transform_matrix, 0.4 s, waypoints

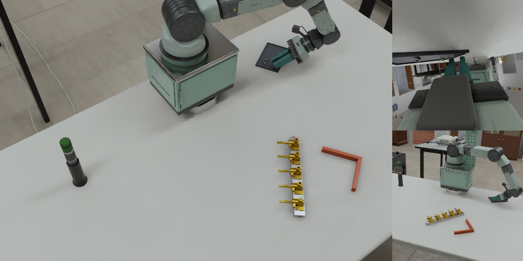R 67 354 29, -35 -74 -57, 90 -43 0, 13. Camera 962 -648 1276, -50 35 -79, 57 82 0
matrix: 0.247 0.904 -0.349 0.067 0.515 -0.427 -0.743 0.354 -0.821 0.004 -0.571 0.029; gripper: 0.013

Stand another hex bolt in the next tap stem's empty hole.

matrix: 0.247 0.904 -0.348 0.067 0.516 -0.427 -0.743 0.355 -0.820 0.004 -0.572 0.020
